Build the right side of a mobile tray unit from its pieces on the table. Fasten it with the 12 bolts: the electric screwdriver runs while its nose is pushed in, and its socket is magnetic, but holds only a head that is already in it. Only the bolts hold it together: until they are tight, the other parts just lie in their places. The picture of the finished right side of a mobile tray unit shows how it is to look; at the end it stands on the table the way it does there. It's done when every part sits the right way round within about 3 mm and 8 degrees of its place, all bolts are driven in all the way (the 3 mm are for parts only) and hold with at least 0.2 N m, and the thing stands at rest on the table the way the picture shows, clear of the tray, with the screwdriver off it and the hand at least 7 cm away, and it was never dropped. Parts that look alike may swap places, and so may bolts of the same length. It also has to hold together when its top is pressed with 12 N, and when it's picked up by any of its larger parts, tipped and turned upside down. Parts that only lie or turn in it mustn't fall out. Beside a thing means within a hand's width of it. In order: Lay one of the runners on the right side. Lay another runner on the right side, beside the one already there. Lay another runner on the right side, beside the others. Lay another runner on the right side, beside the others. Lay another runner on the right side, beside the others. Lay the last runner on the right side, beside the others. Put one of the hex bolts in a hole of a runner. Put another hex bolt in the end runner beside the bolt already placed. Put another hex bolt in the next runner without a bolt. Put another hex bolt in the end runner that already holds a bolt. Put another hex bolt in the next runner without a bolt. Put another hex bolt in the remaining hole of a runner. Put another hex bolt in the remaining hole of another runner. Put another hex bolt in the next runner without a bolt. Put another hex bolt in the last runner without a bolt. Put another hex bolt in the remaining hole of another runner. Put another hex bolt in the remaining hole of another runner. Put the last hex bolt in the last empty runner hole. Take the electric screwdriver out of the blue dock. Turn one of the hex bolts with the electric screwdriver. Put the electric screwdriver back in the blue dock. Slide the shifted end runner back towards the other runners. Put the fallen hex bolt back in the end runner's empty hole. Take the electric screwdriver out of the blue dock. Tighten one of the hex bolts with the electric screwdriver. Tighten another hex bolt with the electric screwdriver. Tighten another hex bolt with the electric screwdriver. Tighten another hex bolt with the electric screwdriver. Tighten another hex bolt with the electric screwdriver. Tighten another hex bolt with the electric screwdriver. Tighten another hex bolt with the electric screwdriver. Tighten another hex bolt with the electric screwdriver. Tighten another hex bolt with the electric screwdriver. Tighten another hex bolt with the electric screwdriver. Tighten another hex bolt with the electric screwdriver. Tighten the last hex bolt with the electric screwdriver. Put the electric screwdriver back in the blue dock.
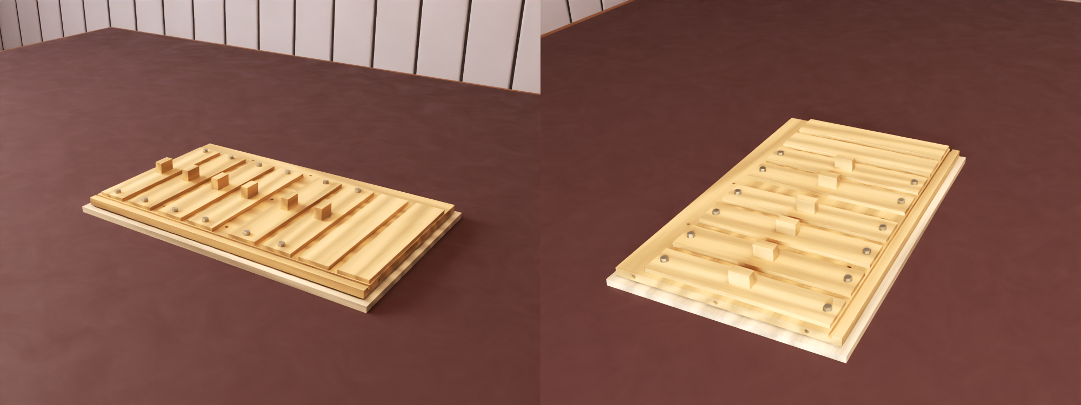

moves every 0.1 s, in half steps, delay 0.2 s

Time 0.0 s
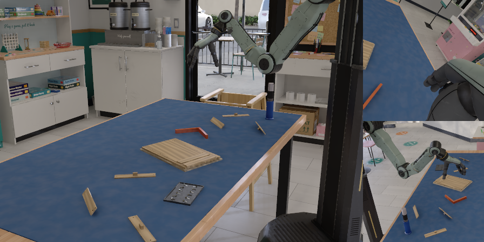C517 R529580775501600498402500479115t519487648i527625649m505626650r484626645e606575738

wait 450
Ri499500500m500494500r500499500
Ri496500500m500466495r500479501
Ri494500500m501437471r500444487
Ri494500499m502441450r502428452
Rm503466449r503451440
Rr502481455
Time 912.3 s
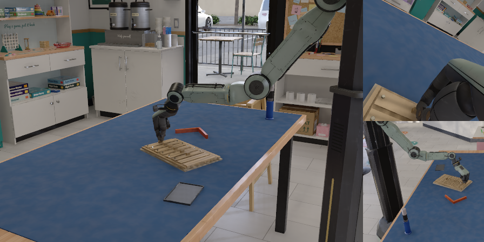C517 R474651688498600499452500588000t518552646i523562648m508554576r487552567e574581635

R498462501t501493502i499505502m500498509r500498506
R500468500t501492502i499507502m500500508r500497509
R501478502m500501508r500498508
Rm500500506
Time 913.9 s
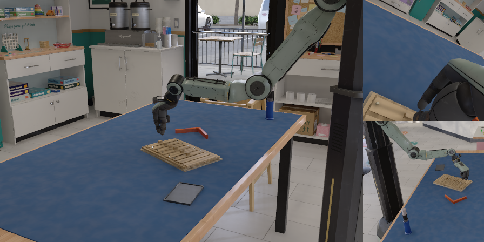C517 R474642688498600499452500588000t519544649i522570650m508552590r487548579e574582635

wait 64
B501500499
R503500505 B508500494
R509500518500502500500 B518500485
R517502536500506500500 B529499475
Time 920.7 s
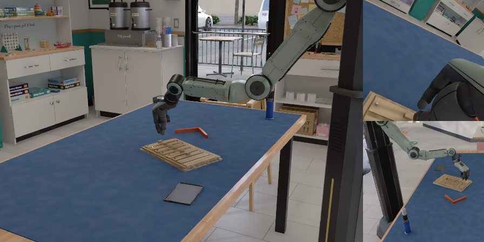C517 R474642689498600499452500588000t519544649i522570650m508552590r487548579e574582635

R522504545498508501500 B539499466
R523504544498508501500 B547498461
R521502534500506500500 B552498457
R519500526500504500500 B555498455
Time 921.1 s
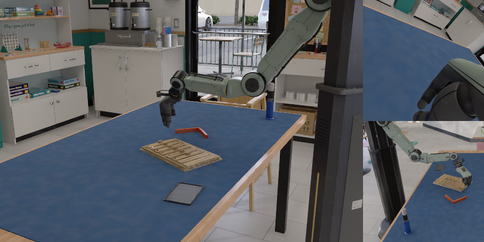C517 R481642722497600499464500593000t519544649i522570650m508552590r487548579e574582652

R512498516500502500500 B556498453
R509500509500502500500 B554497453
B551498457
R496498491500498500500 B544498465
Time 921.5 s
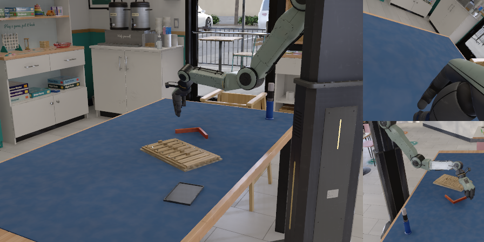C517 R495642770497600500480500598000t519544649i522570650m508552590r487548579e574583685

R481498478500496500500 B536499471
R476498474502496499500 B526499479
R470496470502494499500 B515499488
R467496467500492500500
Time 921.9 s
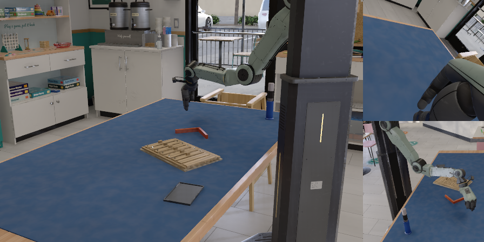C517 R505643799497600499489500599000t519544649i522570650m508552590r487548579e577582709

R467496467500492500500
R476498474
R488500488
hold
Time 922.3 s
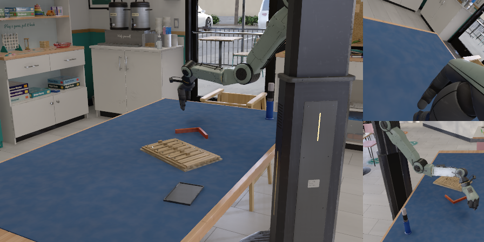C517 R499642797497600499485500599000t519544649i522570650m508552590r487548579e575582712

hold
R500498500
hold
R496498497500498500500
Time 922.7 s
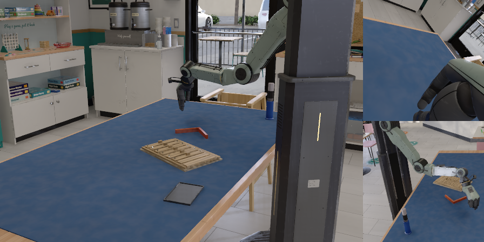C517 R498642796497600499485500599000t519544649i522570650m508552590r487548579e574582712

R497500499
R501500502500502500500
R504500503500502500500
hold
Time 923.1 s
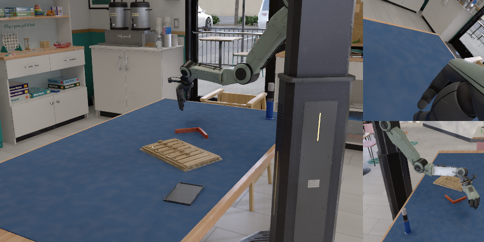C517 R498642796497600499485500599000t519544649i522570650m508552590r487548579e574582712

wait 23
Rt500499500
Rt500492502i499509502
Rt500475504i498528503
Rt500458502i498545500
Rt500455497i499543496
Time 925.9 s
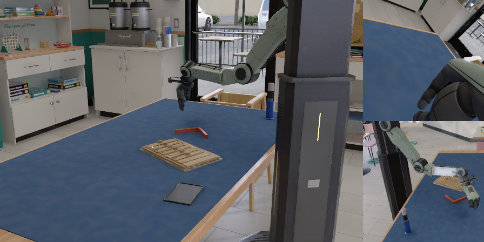C517 R498642796497600499486500599001t519542649i521572651m508552590r487548579e574582712

Rt500468495i500527495
hold
hold
hold
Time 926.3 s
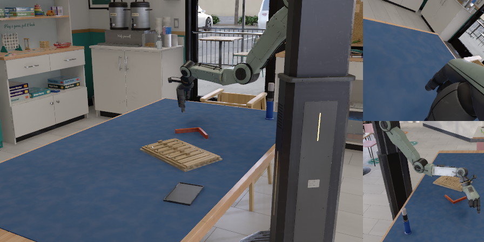C517 R498642796497600499486500599075t519493649i519622649m508552590r487548579e574582712

hold
Rt500504501i500499500
R499500494500496500500t501508501i500496501
R498498486500490500500t500510501i500493501
R495498471499480503500t500511500i500494500
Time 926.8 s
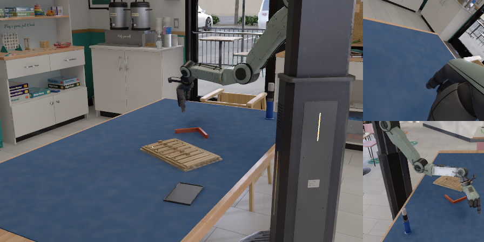C517 R498642796497600499486500599080t519488648i520623649m508552590r487548579e574582712

R491500458499468503500t500510500i500494499
R488500442499456503500t500510500
R484500430498448505500t500509499
R484504425497444504500t500510494i500498499
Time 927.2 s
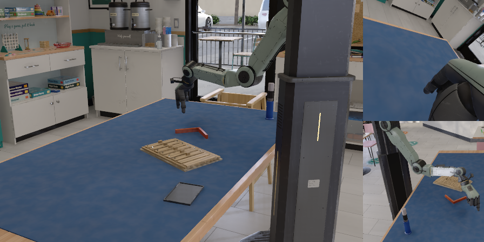C517 R497642790497600499470500595060t519502649i520610652m508552590r487548579e578585708

R482508425497442504500t501511486i500494500
R479512424495442504500t502510483i500491495
R480516425494442505500i500489490
R480516425493442503500t501506493i501490485
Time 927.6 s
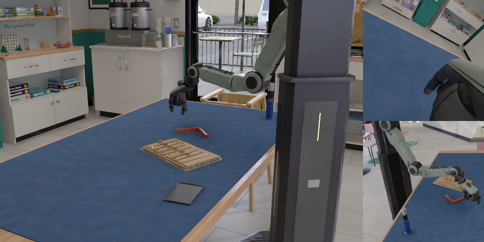C517 R492643774496600496434500575044t520516642i520606650m508552590r487548579e585590701

R482516425495442503500t501507497i502492485
R482514425495442503500t500510499i502492491
R482512425494442501500t500509499i501491496
R480512425494442501500t500505500i501490499
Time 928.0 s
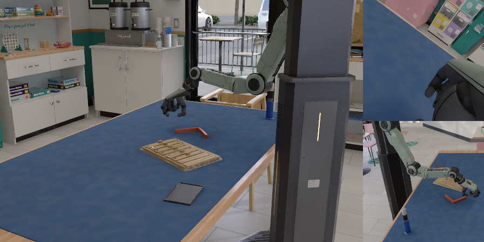C517 R488646756496600491408500538027t522525629i521591634m508552590r487548579e587592700

R480514425492442502500i501489500
R479518424493442499500t500503500i501489500
R476520423493442499500t500506500i500495500
R478524422493442499500t500508500i500496500
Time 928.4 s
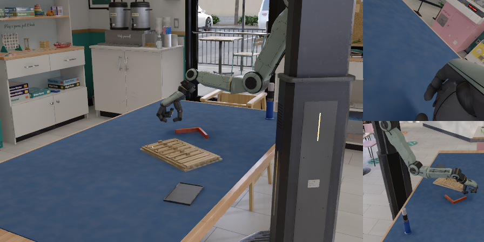C517 R484649739501599487400500495013t522533629i523579631m508552590r487548579e582590701

R480526421495442498500t500498499i500498499m500500499
R483524428496446495500t500500498i501493498m500500497r500501498
R486518438496454497500t501504497i502491496m500499496r500500496
R489514454496466500500t501508497i502491496m500500496
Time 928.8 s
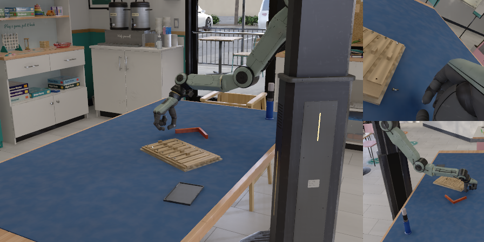C517 R479654722508599486412500452004t522539629i524572631m508552590r487548579e571583704

R495510471497478499500t501507497m500500496r500500496
R498506487499488498500t499499503i498507504m500500503r500500504
R500502496i498509504m500500505
Rm500500503
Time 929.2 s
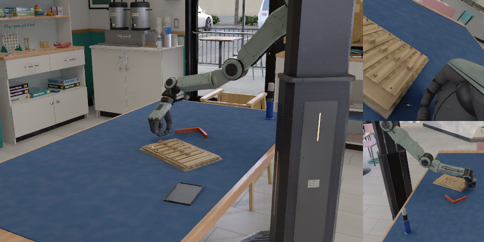C517 R477658712513598487429500430000t523544625i526562626m508552585r487548575e560575706

Rt500499501m500501502
hold
hold
hold
hold
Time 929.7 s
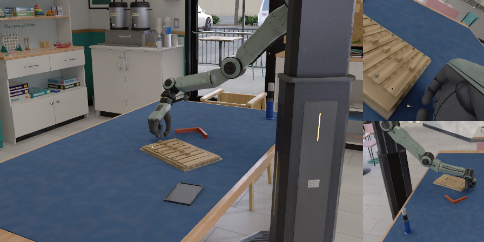C517 R477658711514598487430500428001t522541629i524571630m508553590r487548580e558574706

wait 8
R501502497
R505504493
R512508488
R515514484498500501500
R513516485
R509514491
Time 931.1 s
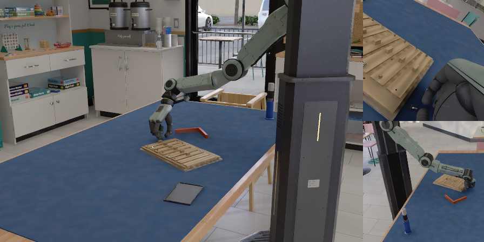C517 R478660709514598486430500428001t522541629i524571630m508553590r487548580e560576705

R505512496
R502508499t500501500
R500504500t500505500i500496500
hold
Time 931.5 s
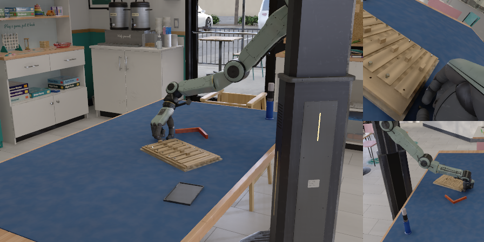C517 R480663707514598486430499428001t522541629i524571630m508553590r487548580e562578703

Rt500504500i501495500
Rt500503500i501495500
Rt500503500i501495500
hold
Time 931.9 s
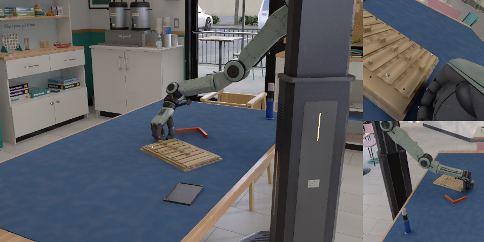C517 R480663708514598486430499428000t522546628i525567631m508553590r487548580e562577704

R500502500t500503500i500498500
Rt500501499i500498499m500500499r500500499
R500500500t500503498i500496498m500500497r500501497
R500496500i501496497m500499496r500500496
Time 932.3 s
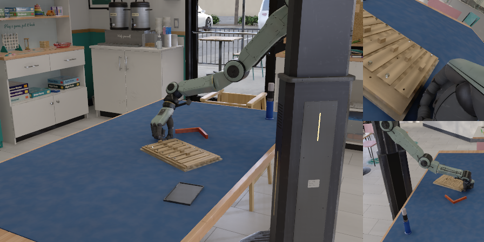C517 R480663707514598486430499428000t522548629i525563631m508553590r487548580e561577704

R500492500m500500496r500500496
R500488500t501504498i501495498m500500496r500500497
R500488500m500500496r500500497
R500486500500498500500t500503499i500497499m500500496r500500497
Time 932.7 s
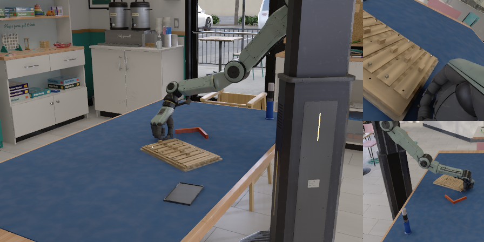C517 R480662707514598486430499428000t522548628i526563630m508552585r487548575e562578703

R500490500t501504498i501497498m500500496r500501497
R500496500i501496498
Rm500501497r500501498
Rt500505497i500495497r500501498
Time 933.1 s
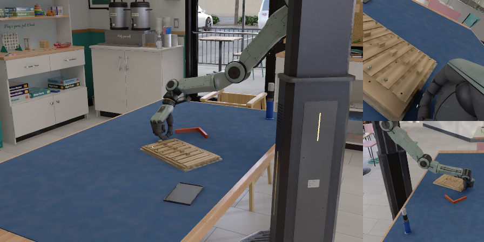C517 R480659707514598486431499428000t522548628i526562631m508553580r487549571e563578703

Rt501506497m500501498
Ri501495497r500501498
Rm500500499r500501498
Rm500500499
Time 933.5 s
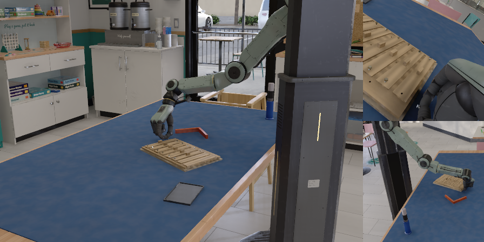C517 R480659707514598486431499428000t522548628i525562630m508554577r487550569e563578703

hold
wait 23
R500498500
R500494500
R501490506
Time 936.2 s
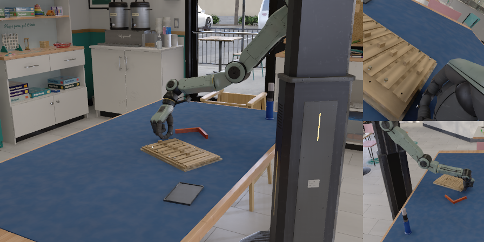C517 R480659707514598486431499428000t522548628i526562630m508554576r487551568e563578703

R503490516503498501500
R504492531504496505500
R505500548506494508500
R508508558509494509500
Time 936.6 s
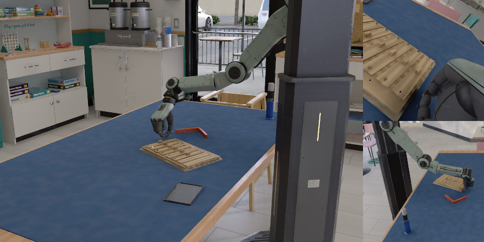C517 R480657710513598487432500427000t522548628i526562630m508554576r487551568e563579703

R508516558508494507500
R505518548505496506500
R502516528504498505500
R502512513
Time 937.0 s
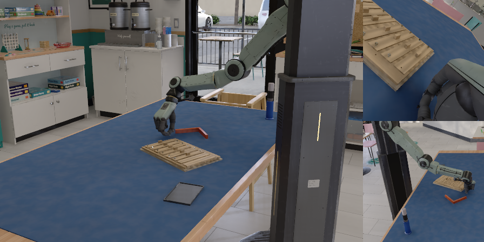C517 R482660722507599493435499424000t522548628i526562630m508554576r487551568e563577708

R501508502
R500504500t500503498i500497498
R500502500t500501500i500499500
Rt500499500i500501500
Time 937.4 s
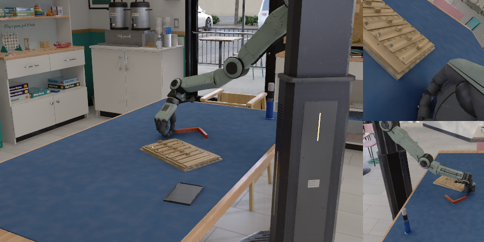C517 R482662725506600494435500424000t522548628i526562630m508554576r487551568e562575711

hold
Rt500498500i500501500
Rt500498500i500502500
Rt500495500i499506500m500499503r500499503
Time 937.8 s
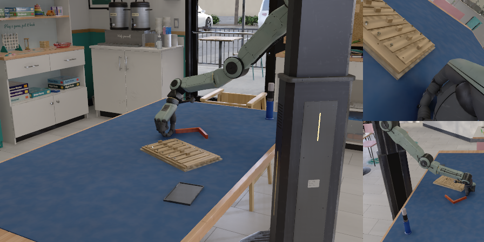C517 R482662725506600495435500424000t522547629i525563630m508554576r487551568e562575711

Rt500496500i499506500m500499507r500499506
Rt500498500m500500507r500499506
Rm499500507r500499507
R500498500t500501500m499500506r500499506
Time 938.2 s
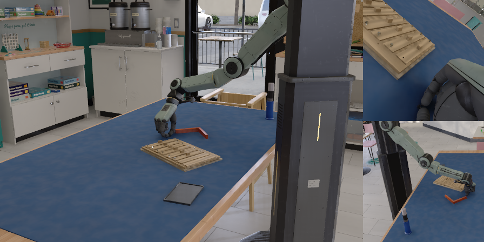C517 R482662725506600495435500424000t522542629i525569631m508553581r487550572e562575711

R500496500m500500503r500499505
R500490500m500500503
R500484500
R500482500
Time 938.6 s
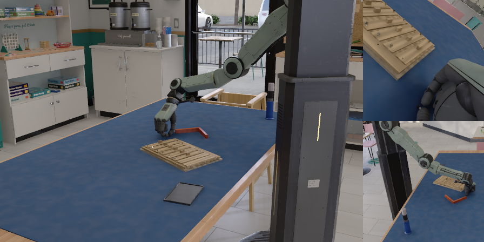C517 R482662725506600495435500424000t522543629i524569631m508553587r487549579e562575711

R502484499m500500501
R502490499
R500496500
hold
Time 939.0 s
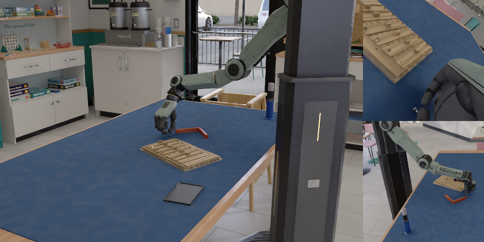C517 R482658725506600495435500424000t522543629i524569631m508552589r487549580e564577710

hold
hold
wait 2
R500500500500506500500
R502500499498516501500
